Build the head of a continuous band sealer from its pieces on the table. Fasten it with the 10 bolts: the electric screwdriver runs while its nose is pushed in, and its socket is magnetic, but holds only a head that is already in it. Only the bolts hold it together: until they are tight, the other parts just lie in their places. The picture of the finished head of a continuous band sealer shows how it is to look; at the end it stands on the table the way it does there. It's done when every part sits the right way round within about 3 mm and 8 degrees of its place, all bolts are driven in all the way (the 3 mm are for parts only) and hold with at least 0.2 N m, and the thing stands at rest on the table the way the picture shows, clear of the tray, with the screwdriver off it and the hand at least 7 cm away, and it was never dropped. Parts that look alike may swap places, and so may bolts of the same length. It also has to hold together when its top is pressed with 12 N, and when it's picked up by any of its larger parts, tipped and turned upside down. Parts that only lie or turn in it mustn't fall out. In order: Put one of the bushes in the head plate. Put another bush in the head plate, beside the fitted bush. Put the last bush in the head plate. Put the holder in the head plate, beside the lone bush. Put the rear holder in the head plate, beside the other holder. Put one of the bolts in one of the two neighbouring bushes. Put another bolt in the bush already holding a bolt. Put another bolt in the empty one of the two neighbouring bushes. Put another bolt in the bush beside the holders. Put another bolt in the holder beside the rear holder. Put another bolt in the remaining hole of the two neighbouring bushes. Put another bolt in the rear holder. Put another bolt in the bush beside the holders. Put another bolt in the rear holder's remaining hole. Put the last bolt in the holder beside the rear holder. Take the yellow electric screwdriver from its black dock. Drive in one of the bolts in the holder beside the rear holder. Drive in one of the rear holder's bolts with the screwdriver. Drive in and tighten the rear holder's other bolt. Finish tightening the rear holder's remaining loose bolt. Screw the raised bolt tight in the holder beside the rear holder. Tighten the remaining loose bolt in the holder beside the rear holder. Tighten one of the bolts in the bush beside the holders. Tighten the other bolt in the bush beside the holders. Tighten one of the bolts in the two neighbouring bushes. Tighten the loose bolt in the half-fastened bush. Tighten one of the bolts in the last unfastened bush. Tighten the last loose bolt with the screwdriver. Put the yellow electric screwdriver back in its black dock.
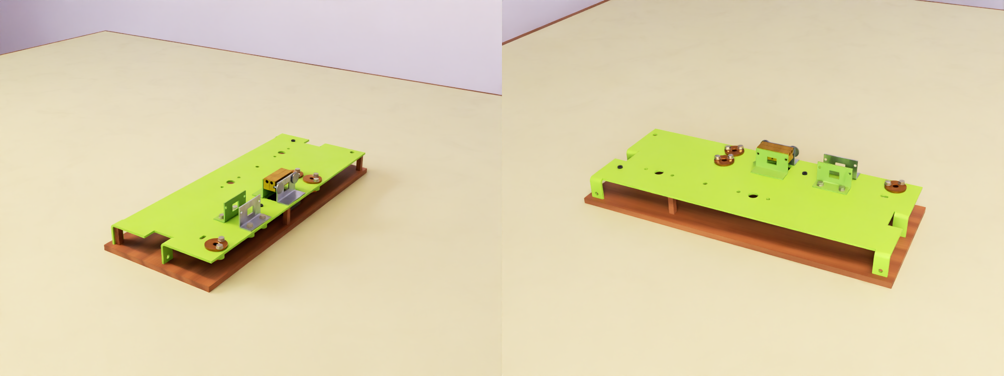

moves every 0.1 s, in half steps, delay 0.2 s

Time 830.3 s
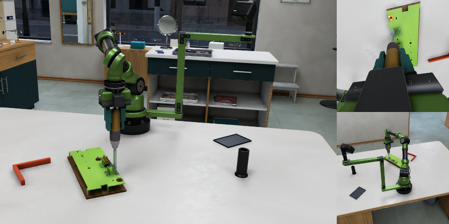C519 R463613527500600501409500458035e445549602

R500508500
R500500500
R500496500
R500504500
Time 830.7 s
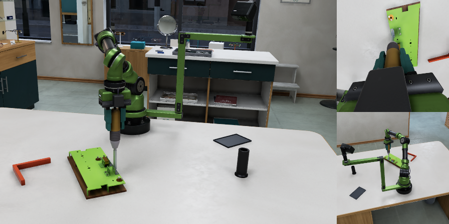C519 R463613527500600500409500458035e445549602

R499510502
R499510502
R497508500
R498508499
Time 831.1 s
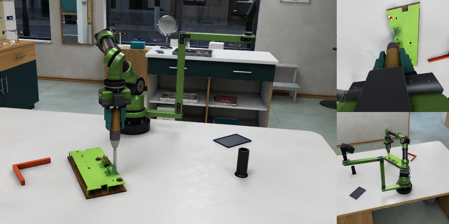C519 R462612527500600500409500458035e445548603

R497508497
R500508497
hold
R501506498
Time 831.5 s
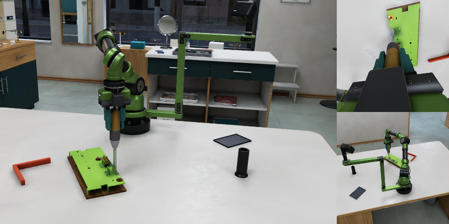C519 R462613527500600500409501458035e445548603

R501506498
hold
R501506498
R503506500
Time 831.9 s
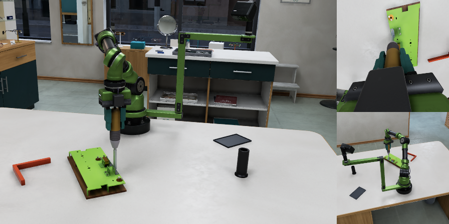C519 R463613527500600501409500458035e445549602

hold
R502506501
hold
R499506502
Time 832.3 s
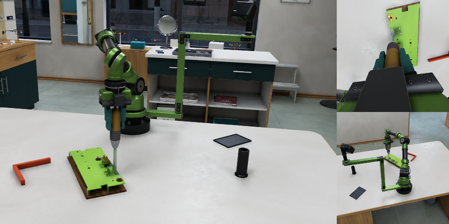C519 R463613527499600500409500459035e445548602

hold
R498508499
hold
hold
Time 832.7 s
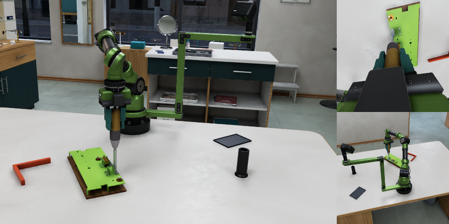C519 R463612527500600500409500459035e445548603

R500510500
hold
R500510500
hold
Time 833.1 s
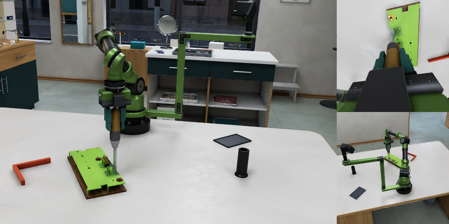C519 R463613527500600500409500458035e445548603

hold
hold
hold
hold
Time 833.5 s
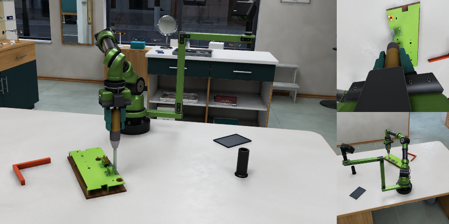C519 R463613527500600500409500459035e445548603

hold
hold
hold
hold
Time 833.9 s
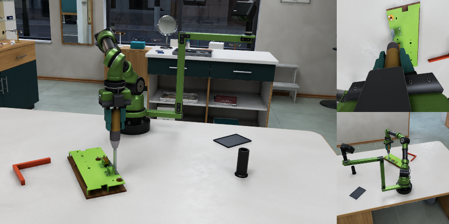C519 R463613527500600500409500459035e445548603

hold
hold
hold
R500506500
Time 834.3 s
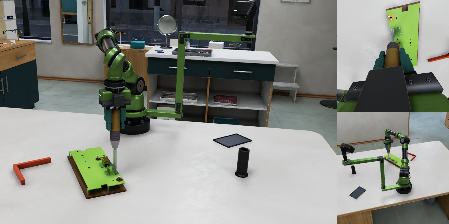C519 R463613527500600500409500459035e445548603

R500498500
R500494500
R500492500
R500492500
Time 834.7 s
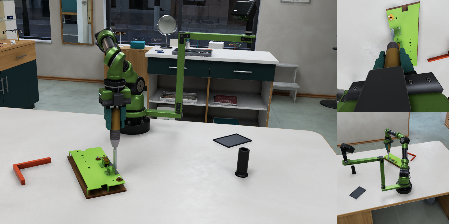C519 R463612527500600500409500458035e445548603

R500490500
hold
R500496500
hold
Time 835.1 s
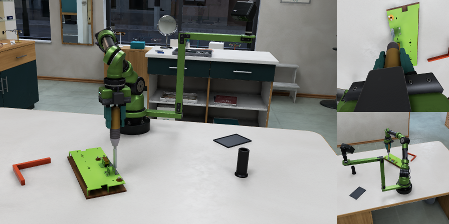C519 R462611527500600500409500458035e445548603

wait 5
R500494500
R500486500
R500478500
R501470498
R503468497e503502497
